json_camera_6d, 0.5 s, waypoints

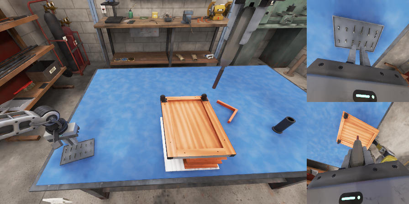R 207 -164 302, 0 71 71, 64 55 -54, 29. L -386 197 587, 0 71 71, -97 17 -17, 12. Base. Head 0 45. Camera 1364, 0 -71 -71
{"right": {"position": [0.207, -0.164, 0.302], "rotation": [0.769, -0.450, 0.453, 0.639, 0.547, -0.540], "gripper": 0.029}, "left": {"position": [-0.386, 0.197, 0.587], "rotation": [0.245, 0.686, -0.685, -0.970, 0.172, -0.175], "gripper": 0.012}, "base": [0.000, 0.000, 0.000], "head": [-0.001, 0.785]}

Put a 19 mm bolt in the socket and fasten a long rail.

{"right": {"position": [0.207, -0.165, 0.301], "rotation": [0.769, -0.451, 0.453, 0.639, 0.547, -0.540], "gripper": 0.000}, "left": {"position": [-0.390, 0.221, 0.615], "rotation": [0.220, 0.690, -0.689, -0.976, 0.154, -0.157], "gripper": 0.012}, "base": [0.000, 0.000, 0.000], "head": [-0.003, 0.785]}
